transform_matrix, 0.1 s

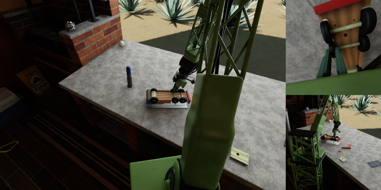R 607 -122 88, 3 19 -98, -99 16 0, 13. Base. Head -8 48. Camera 18 184 740, 66 -9 -74, -14 -99 0
matrix: -0.154 -0.988 0.034 0.607 -0.969 0.157 0.189 -0.122 -0.192 -0.003 -0.981 0.088; gripper: 0.013
base: 0.000 0.000 0.000
head: -0.138 0.838

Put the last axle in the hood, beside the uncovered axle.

gripper: 0.027
head: -0.136 0.838
